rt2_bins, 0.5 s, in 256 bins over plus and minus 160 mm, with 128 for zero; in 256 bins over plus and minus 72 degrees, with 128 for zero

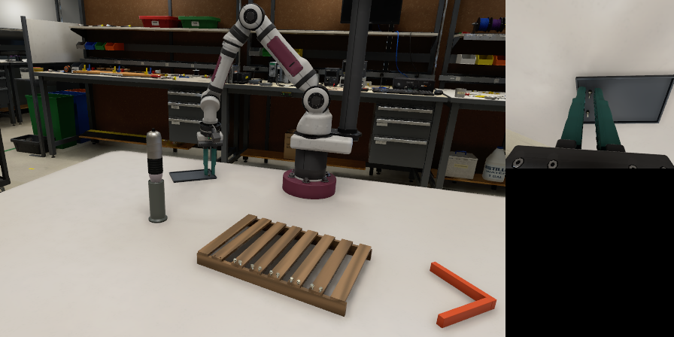R 13 -342 23, -10 -6 -99, 52 -86 0, 12. Camera 1126 136 428, -91 -27 -31, -29 96 3

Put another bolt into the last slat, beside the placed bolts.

0 128 128 122 128 128 128 216
